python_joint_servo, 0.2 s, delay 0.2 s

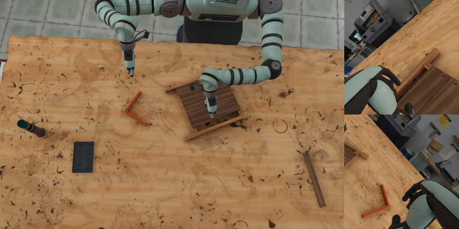R joints 35 96 28 114 129 -115 73, 487 -382 241, -1 0 -100, 100 0 -1, 20, tips 13 17 91, 14 62 91, 6 37 62. L joints 109 27 -64 85 98 -130 143, 619 -35 89, 0 -4 -100, -93 -37 1, 27, tips 13 -12 92, 13 -67 93, 5 -36 62. Torso joints 81. Base. Camera 1000 -195 1466, -25 -1 -97, -5 100 1
right.servo_j([0.613, 1.682, 0.492, 1.994, 2.254, -2.016, 1.267])
right.gripper.move(0.020)
right.move_thumb(0.013, 0.017, 0.091)
right.move_index(0.014, 0.062, 0.091)
right.move_middle(0.006, 0.037, 0.062)
left.servo_j([1.897, 0.469, -1.118, 1.487, 1.714, -2.264, 2.498])
left.gripper.move(0.027)
left.move_thumb(0.013, -0.012, 0.092)
left.move_index(0.013, -0.067, 0.093)
left.move_middle(0.005, -0.036, 0.062)
torso.move(0.081)
base.move(0.000, 0.000, 0.000)

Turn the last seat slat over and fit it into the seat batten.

right.servo_j([0.613, 1.681, 0.491, 1.994, 2.254, -2.016, 1.267])
right.move_middle(0.006, 0.037, 0.061)
left.servo_j([1.896, 0.469, -1.118, 1.489, 1.710, -2.262, 2.499])
left.gripper.move(0.009)
left.move_thumb(0.014, -0.021, 0.089)
left.move_index(0.014, -0.058, 0.089)
left.move_middle(0.005, -0.036, 0.060)
